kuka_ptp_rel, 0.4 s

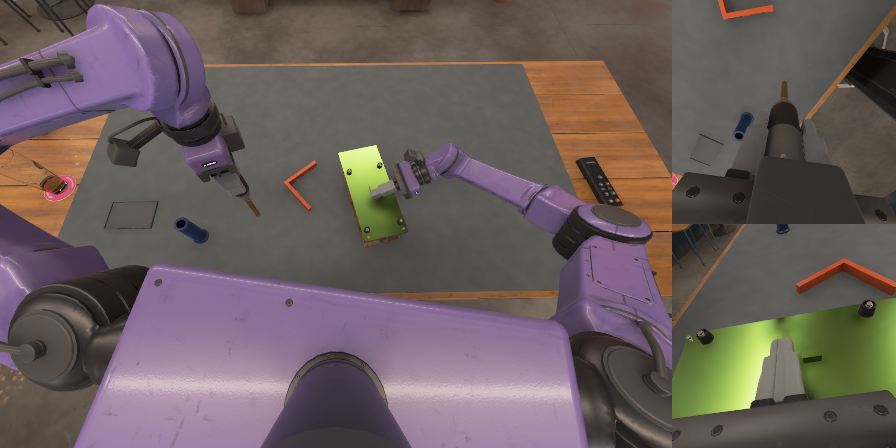R joints 64 37 83 74 125 73 -127, 463 -57 88, -33 81 -48, 92 38 0, 0. L joints 114 74 91 142 -23 -125 54, 306 221 358, 0 1 -100, -86 -50 0, 33. Torso joints 801. Base. Camera 104 9 730, 36 5 -93, 14 -99 0

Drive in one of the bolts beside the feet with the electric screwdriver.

R: PTP_REL {A1 0.24, A2 0.23, A3 0.02, A4 0.43, A5 -0.02, A6 -0.04, A7 0.32}
R: GRIP(0.1)
L: PTP_REL {A1 -1.04, A2 -20.86, A3 -0.69, A4 -7.15, A5 -5.44, A6 8.67, A7 7.72}
L: GRIP(23.5)
SET_torso({t1 -2.5})
